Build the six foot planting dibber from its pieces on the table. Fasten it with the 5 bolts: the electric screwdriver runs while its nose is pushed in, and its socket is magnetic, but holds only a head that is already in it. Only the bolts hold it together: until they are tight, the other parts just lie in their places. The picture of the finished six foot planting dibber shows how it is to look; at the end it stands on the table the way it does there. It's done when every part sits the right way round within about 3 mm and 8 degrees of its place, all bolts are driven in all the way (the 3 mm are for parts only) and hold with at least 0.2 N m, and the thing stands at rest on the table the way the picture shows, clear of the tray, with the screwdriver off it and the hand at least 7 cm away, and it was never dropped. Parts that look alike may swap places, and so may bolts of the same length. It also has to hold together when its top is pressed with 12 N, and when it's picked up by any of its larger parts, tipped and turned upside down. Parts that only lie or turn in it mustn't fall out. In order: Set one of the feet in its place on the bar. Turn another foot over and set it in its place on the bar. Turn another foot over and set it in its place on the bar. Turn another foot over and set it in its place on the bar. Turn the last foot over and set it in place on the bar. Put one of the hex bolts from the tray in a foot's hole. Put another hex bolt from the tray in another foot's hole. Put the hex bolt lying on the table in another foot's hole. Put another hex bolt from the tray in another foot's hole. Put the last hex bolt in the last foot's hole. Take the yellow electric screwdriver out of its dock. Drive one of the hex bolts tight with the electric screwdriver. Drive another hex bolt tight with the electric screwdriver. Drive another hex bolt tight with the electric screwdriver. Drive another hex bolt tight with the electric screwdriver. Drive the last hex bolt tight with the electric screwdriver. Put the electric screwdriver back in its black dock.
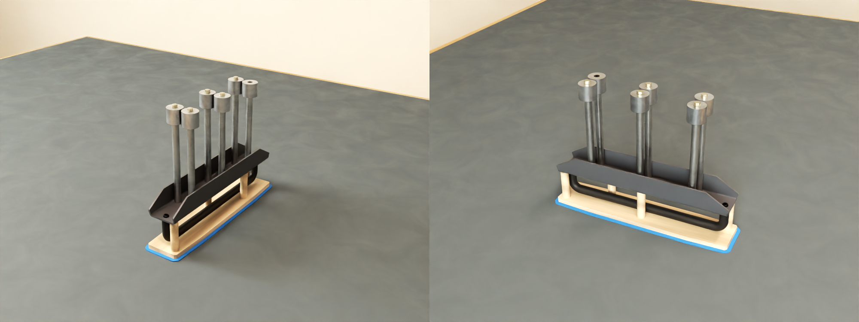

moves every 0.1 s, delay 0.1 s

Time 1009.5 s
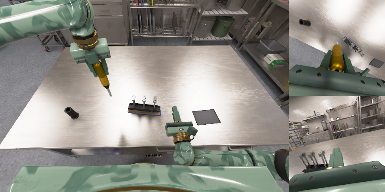C554 R537623320494500600600500506000e607597256 L453584334500600501596500529033e391534294 E500555

L444505495
L443505496
L443508496
L445510497
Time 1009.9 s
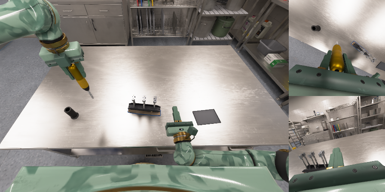C554 R537623319494500600600500506000e607597256 L429587333500600500596500529033e378537280 E500555

L446512497
L447514496
L450516495
L453518496
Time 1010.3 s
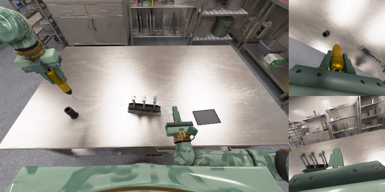C554 R537623319494500600600500506000e607597256 L405594331500600500596500529033e371541268 E500555

L458522496
L465524496
L475522496
L485517497
